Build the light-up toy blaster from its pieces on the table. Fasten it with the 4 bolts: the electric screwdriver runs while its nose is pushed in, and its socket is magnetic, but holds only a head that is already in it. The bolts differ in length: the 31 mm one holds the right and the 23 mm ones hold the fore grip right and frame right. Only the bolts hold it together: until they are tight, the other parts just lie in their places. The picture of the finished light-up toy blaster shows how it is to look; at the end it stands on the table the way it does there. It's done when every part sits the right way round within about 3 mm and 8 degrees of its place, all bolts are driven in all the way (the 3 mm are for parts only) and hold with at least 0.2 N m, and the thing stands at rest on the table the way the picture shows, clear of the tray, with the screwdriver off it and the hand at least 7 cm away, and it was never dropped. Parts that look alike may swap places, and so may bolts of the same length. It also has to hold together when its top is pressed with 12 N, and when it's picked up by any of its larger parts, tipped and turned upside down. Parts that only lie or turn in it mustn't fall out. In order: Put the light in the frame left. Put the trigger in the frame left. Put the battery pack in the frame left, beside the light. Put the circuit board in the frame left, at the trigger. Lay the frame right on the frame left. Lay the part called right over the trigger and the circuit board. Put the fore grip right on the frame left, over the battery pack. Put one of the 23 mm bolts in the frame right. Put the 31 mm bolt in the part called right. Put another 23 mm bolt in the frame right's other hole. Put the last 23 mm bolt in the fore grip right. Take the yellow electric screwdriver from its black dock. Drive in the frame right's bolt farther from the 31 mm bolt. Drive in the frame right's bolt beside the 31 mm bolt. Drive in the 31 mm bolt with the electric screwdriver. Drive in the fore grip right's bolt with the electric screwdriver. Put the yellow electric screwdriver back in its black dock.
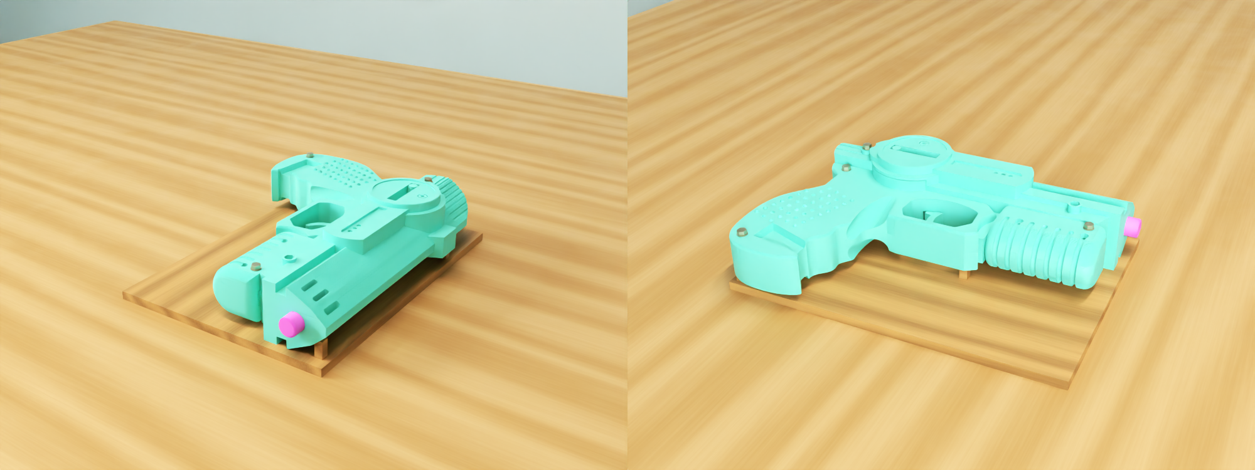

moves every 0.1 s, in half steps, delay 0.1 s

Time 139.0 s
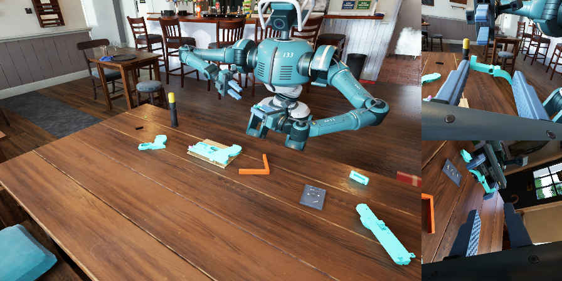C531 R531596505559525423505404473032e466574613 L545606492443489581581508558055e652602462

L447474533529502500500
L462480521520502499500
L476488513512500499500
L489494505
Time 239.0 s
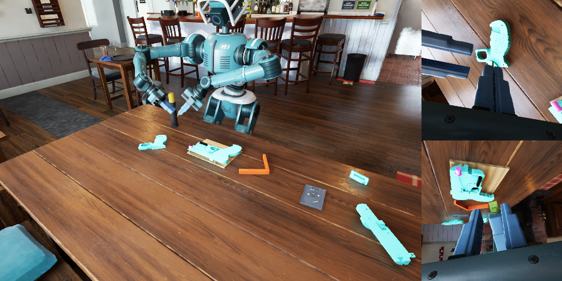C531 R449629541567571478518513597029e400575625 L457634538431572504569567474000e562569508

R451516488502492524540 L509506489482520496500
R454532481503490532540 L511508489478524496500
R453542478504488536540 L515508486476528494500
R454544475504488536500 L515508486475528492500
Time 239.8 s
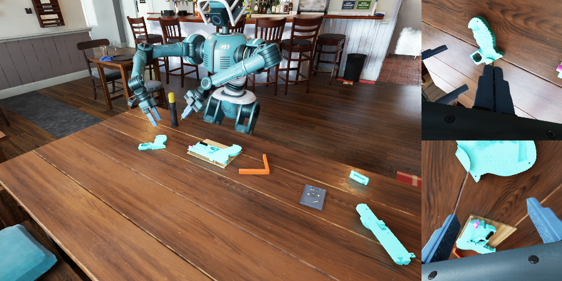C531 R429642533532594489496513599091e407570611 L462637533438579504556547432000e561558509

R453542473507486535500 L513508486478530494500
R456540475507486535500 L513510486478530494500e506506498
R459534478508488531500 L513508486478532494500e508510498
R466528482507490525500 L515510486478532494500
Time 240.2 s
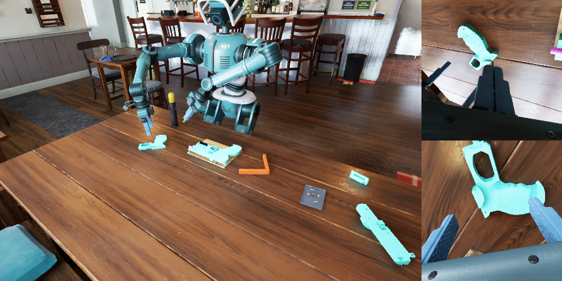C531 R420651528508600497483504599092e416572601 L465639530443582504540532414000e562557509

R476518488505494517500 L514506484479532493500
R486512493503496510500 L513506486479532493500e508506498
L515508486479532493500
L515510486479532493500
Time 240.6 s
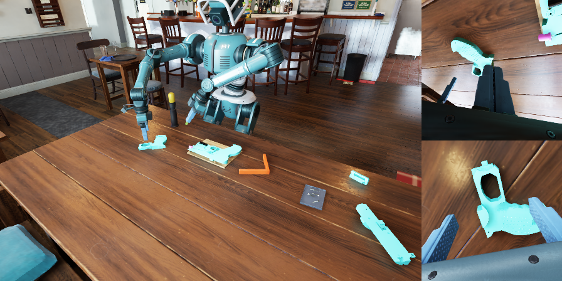C531 R415655526497600501479499598092e421575595 L468640527448585504520517403000e563557509

L514508484481534493500
L513508486481534493500
L514508484481534493500
L515508486481534493500
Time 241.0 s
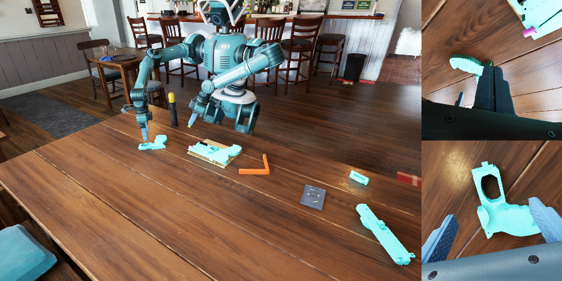C531 R415655525497600501479499598092e422575595 L471642524454589504496503400000e564558509

L515508486484534494500
L513508486484534494500
L514508484483534492500
L515508486483534492500
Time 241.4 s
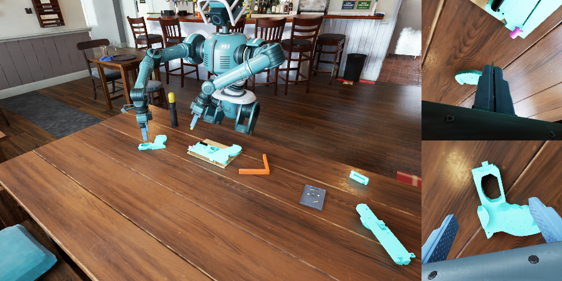C531 R415654525497600501479499598092e422575595 L474644521459591504471491405000e564558509

L513508486486534493500
L515508486486534493500
L514508484486536493500
L515508486488536493500
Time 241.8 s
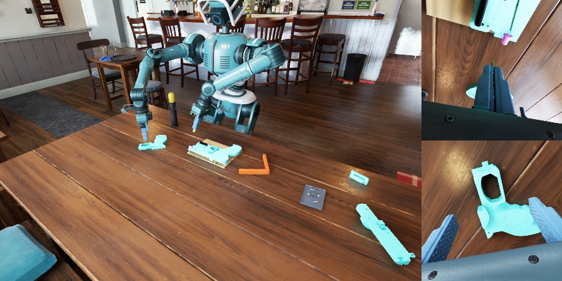C531 R415654525497600501479499598092e422575595 L478646519465594503448484416000e565558509

L515508486488536493500
L515508486488536493500
L514508484488536493500
L514508484488536493500
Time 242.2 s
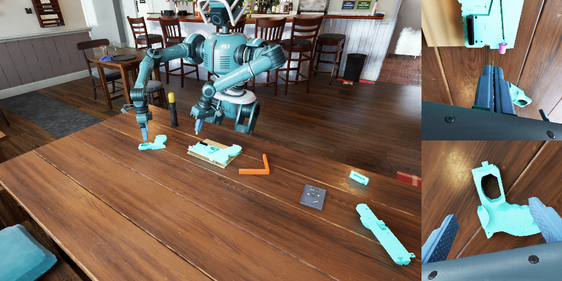C531 R415654525497600501479499598092e422575595 L481648516471596504427480435000e565559509

L512508484490536492500
L513506486490536492500
L513506486490536492500
L515508486490536492500
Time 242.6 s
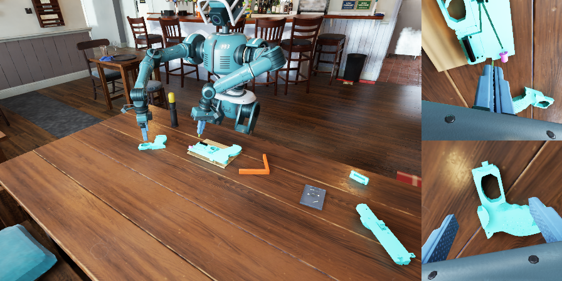C531 R415654525497600501479499598092e422575595 L485649512477597503410480461000e565561509

L515508486492536492500e494498502
L515508486492538492500
L513506486494538491500
L515506486494536491500
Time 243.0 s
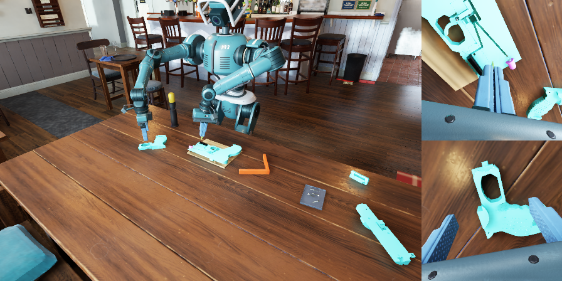C531 R415655525497600501479499598092e421576595 L488651509483598502403483485000e565561509

L515508486494536493500
L514508484494538493500
L513506486495538491500
L513506486495536491500
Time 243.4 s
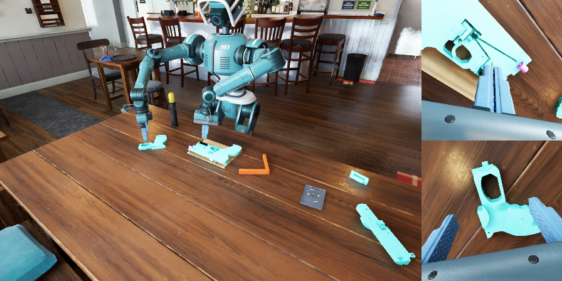C531 R415654525497600501479499598092e421575595 L491653506489599502401489513000e565562508

L513508486496536493500
L515508486496538493500
L515506486496538493500e494498500
L515508486498536492500
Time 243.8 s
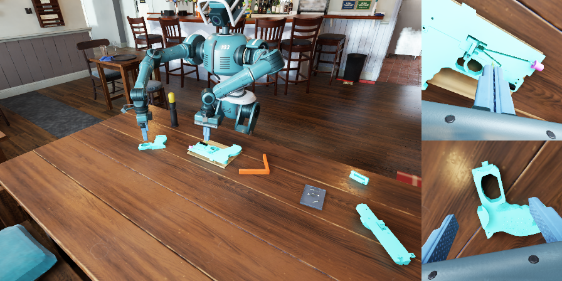C531 R415654525497600501479499598092e421575595 L494654503495600501408495539000e564563508

L513514488498532492500
L510520491498526494500
L507524494499518496500
L503522495499510498500
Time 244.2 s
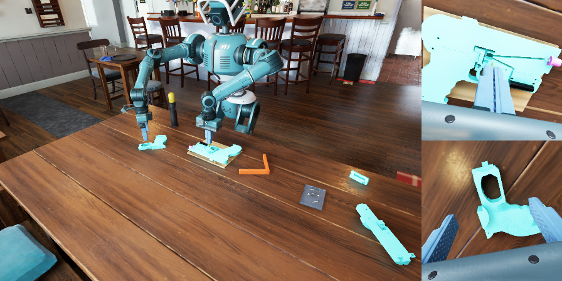C531 R415655525497600501479499598092e422575595 L497657501500600501419500558000e563564508

L501520498
L500514500500502500500e502514499
Re502494499
Le502504499
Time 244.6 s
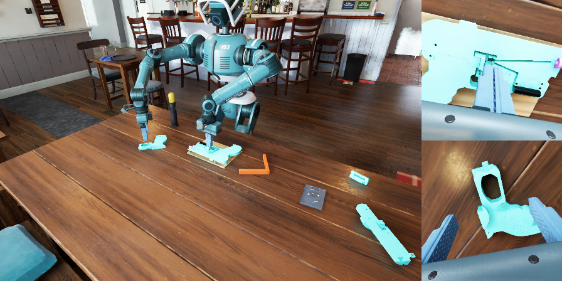C531 R415655525497600501479499598092e421575595 L497661500501600501421500561000e562567508

hold
hold
hold
hold
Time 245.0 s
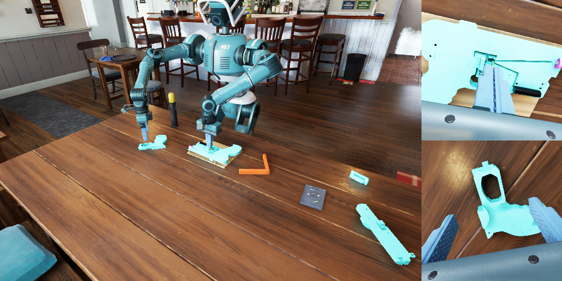C531 R415654525497600501479499598092e422575595 L497661500501600501421500561000e562568508

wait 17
L500502500
L500504500
L500508500
L500510500499498498500
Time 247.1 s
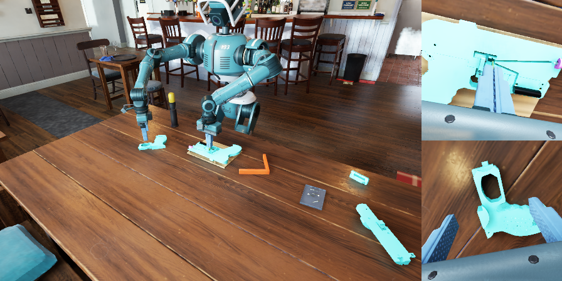C531 R415654525497600501479499598092e422575595 L497661500501600501421500561000e562568508

L502510499
L500508500
L500506500
L500506500
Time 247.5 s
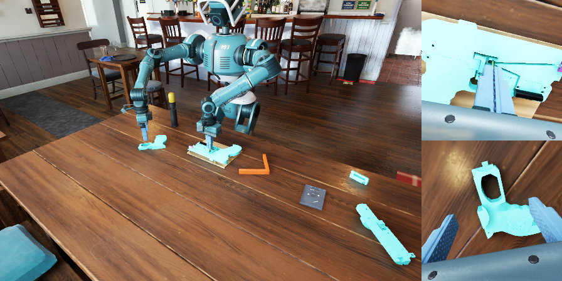C531 R415654525497600501479499598092e422575595 L498663500502600501420501560000e561569508

L500506500
L500506500
L500506500
L500504500
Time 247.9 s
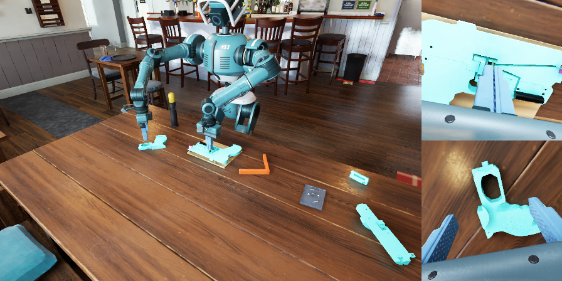C531 R415654525497600501479499598092e422575595 L498665500501600500420501560000e561569508

L500504500
L500504500
L500506500
L500506500
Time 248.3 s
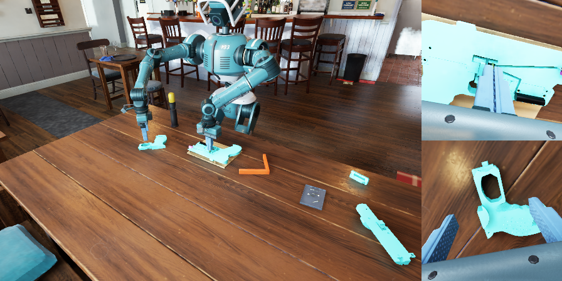C531 R415654525497600501479499598092e422575595 L498665500502600501420501560000e560570508

L500506500
L500504500
L500504500
L500504500
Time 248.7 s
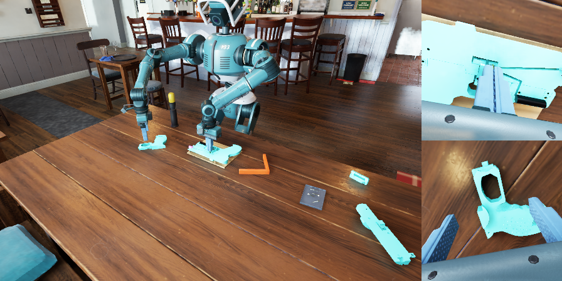C531 R415654525497600501479499598092e422575595 L498667500502600500420501560000e560571508

L500504500
L500500500
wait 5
L500500500500500500514
L500500500500500500509
hold
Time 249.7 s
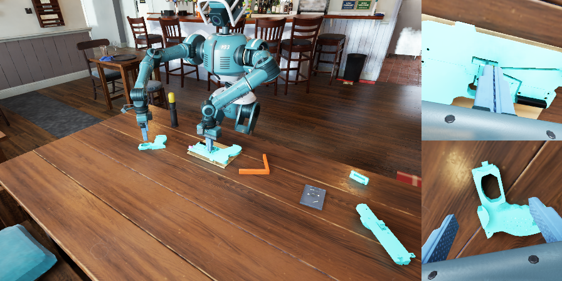C531 R415654525497600501479499598092e422575595 L498667500502600500420501560003e560571508

hold
hold
L500496500
L500486500
L500470500
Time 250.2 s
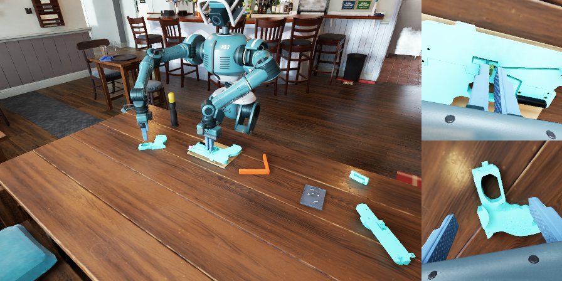C531 R415654525497600501479499598092e422575595 L498666500502600500420501560009e560571508

L499456498
L498446499
L498444501
L501456502
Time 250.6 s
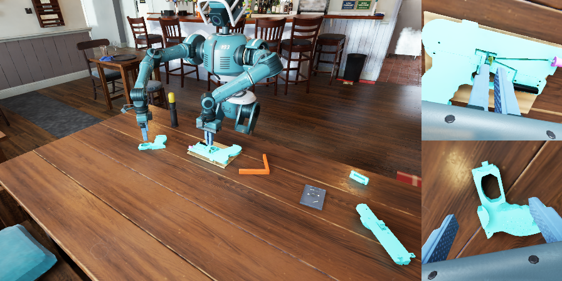C531 R415654525497600501479499598092e422575595 L497657500501600500420501560009e562567508

L500470500
hold
hold
hold
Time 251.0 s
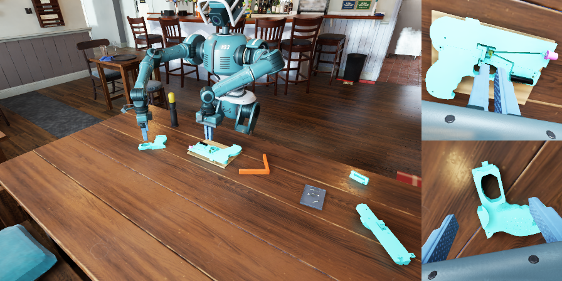C531 R415655525497600501479499598092e422575595 L497651500501600500420501560009e564563508

hold
L500500500
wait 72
R500500500500500500496
R500506500
R501512502500498500496
R502524501
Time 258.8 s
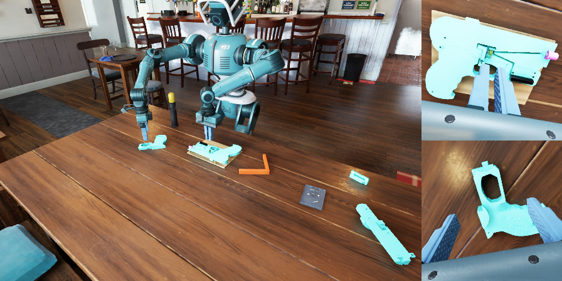C531 R415655525497600501479499598088e422575594 L497651500502600500420501560009e564564508

R502534501500498500496
R502540501
R500538500498498501496
R500528500
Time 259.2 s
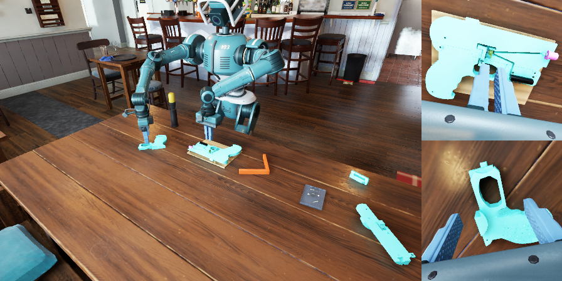C531 R416661526497600501478499597080e423579594 L497651500502600500420501560009e564564508

R500518500500500500496
R500508500
R500502500500500500496
hold
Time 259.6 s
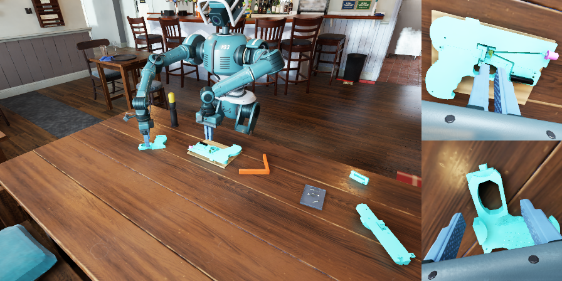C531 R416666526497600500477499597072e424582593 L497651500502600500420501560009e564564508

R500500500500500500496
hold
hold
hold
hold
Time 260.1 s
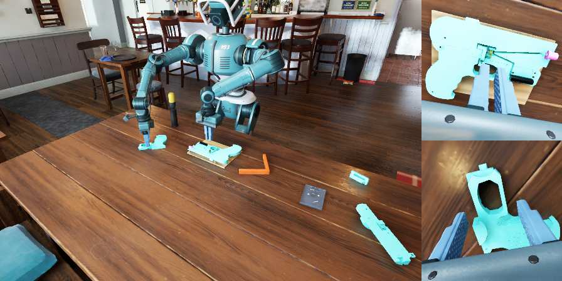C531 R416666526497600500477499597064e424582593 L497651500502600500420501560009e564564508

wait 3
R500504500
R500508500
R500514500501500502500
R500516500
R500518500
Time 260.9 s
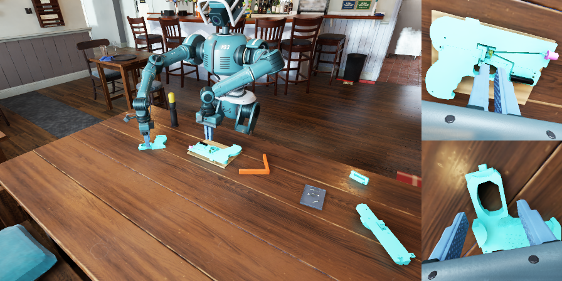C531 R416667526497600500477499597064e424583593 L497651500502600500420501560009e564564508

R499514498
R502510499
R500506500
R498502501
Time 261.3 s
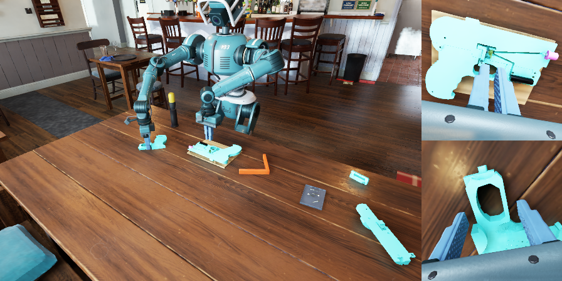C531 R416670526497600500477499597064e425586592 L497651500502600500420501560009e564564508

hold
R500498500500500500460
R500500500500500500460
R500500500500500500460
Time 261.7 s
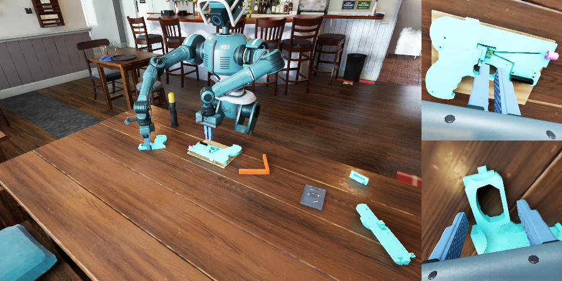C531 R416671526497600500477499597061e425586592 L497651500502600500420501560009e564564508

R500500500500500500460
R500500500500500500460
R500500500500500500490
R500500500500500500490
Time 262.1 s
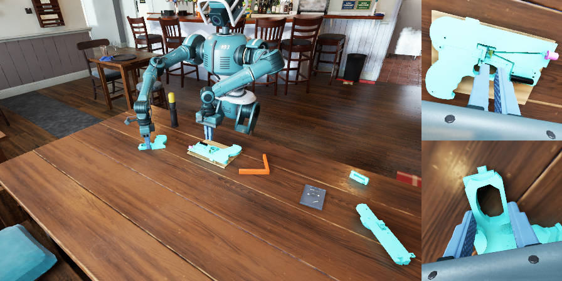C531 R416671526497600500477499597041e425586592 L497651500502600500420501560009e564564508

R500500500500500500490
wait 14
R500496500
R500488500
R500476500
R500462500
R502452501
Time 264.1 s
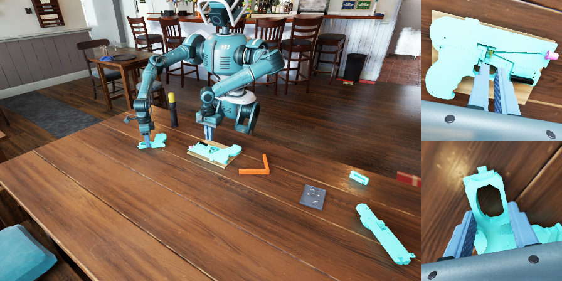C531 R416667526496600500477499597041e424584593 L497651500502600500420501560009e564564508

R502448501
R500454500
R500466500501500498500
R500480500
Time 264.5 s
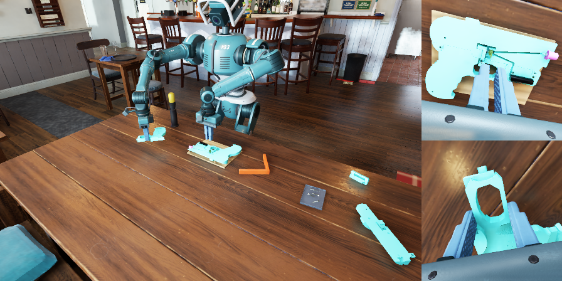C531 R416658526496600500477499597041e422577594 L497651500502600500420501560009e564564508

hold
hold
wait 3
B500501500
B500504500
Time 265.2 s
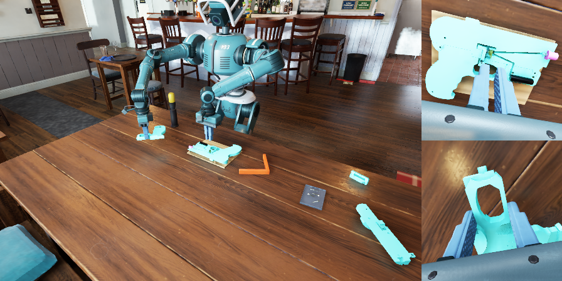C531 R416656526497600501477499597041e422576595 L497651500502600500420501560009e564564508

B500507500
B500510500
B500513500
B500516500
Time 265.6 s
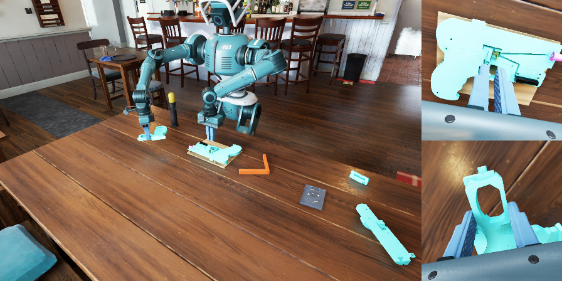C531 R419656524497600501477499597041e424576593 L500651498502600500420501560009e566564507

B500519500
B500522500
B500525500
B500527500
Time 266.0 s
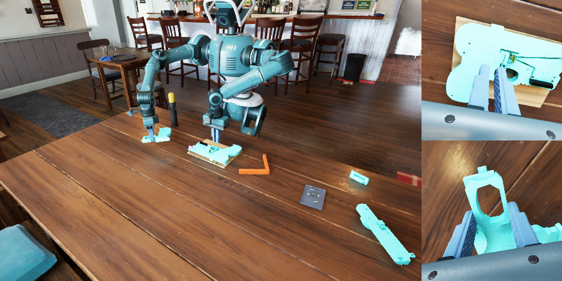C531 R425656519497600501477499597041e430576589 L507651493502600500420501560009e572563502

B500529500
B500531500
B501533500
B501534500
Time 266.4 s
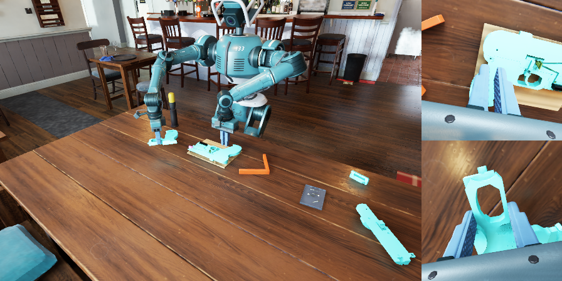C531 R435656511497600501477499597041e440576581 L517651486502600500420501560009e582564495

B500536500
B500538500
B500539500
B500540500
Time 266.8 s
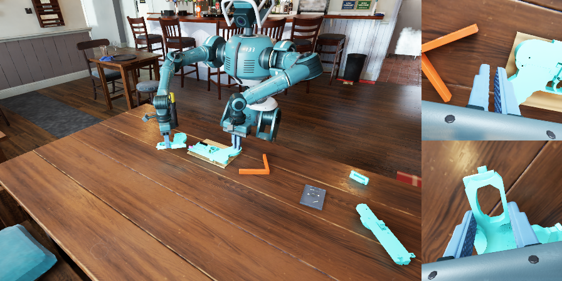C531 R448656502497600501477499597041e452576572 L529651476502600500420501560009e594564486

B500540500
B500540500
B500541500
B500541500
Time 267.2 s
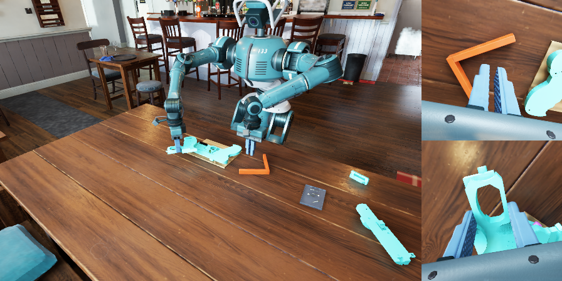C531 R461656492497600501477499597041e465576562 L543651466502600500420501560009e608564476

B501541500
B501540500
L500500500 B500539500
B500538500
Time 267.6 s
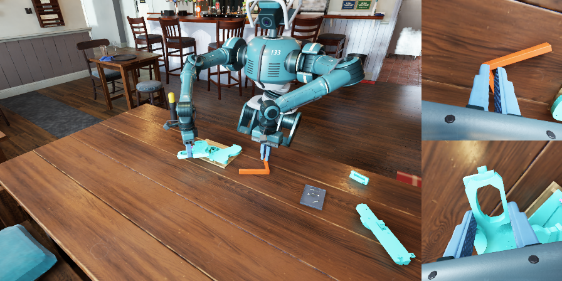C531 R475656481497600501477499597041e479576552 L556651456502600501420501560009e621564465

B500537500
B500535500
B500534500
B500532500
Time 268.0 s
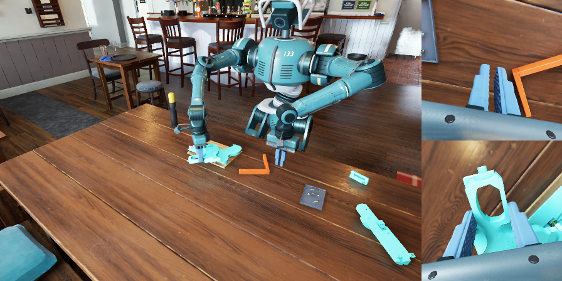C531 R487656472497600501477499597041e492576542 L569651447502600501420501560009e634564456

B500530500
B500527500
B500525500
B500523500
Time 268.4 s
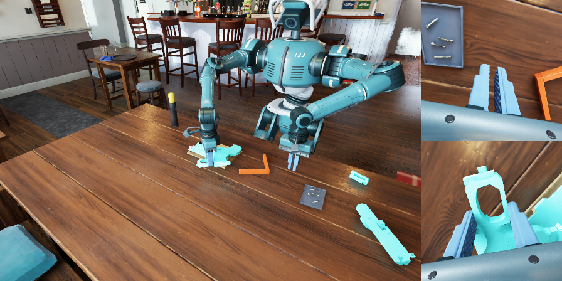C531 R497656465497600501477499597041e502576535 L579651439502600501420501560009e644564448

B500521500
B500518500
B500514500
B500511500
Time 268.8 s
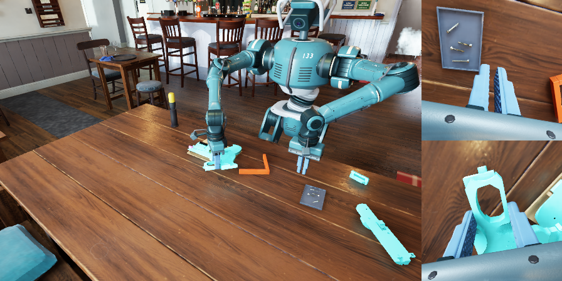C531 R504656460497600501477499597041e509576529 L586651434501600501420501560009e652564443

B500508500
B500506500
hold
hold
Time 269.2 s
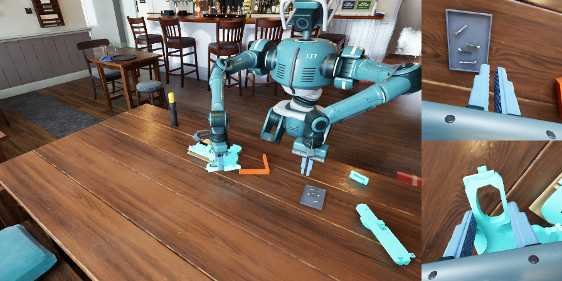C531 R507656458497600501477499597041e512576527 L588651432502600501420501560009e655564441

hold
hold
hold
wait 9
R500498506500502500500
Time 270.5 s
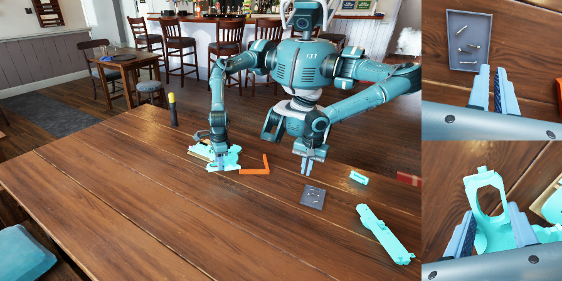C531 R507656458497600501477499597041e512576527 L588651432502600500420501560009e655564440

R500498515500508500500
R498498530500516500500
R499498544500522500500
R497496559502528499500
